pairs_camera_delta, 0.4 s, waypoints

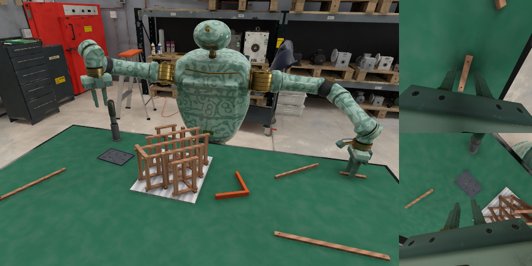R -421 -127 985, -2 89 46, 82 -25 51, 25. L 661 167 1006, -2 88 47, 30 -44 85, 40. Base. Camera 628, 2 -88 -47

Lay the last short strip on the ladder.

L: position x=+0 y=+8 z=+4 grip=-5
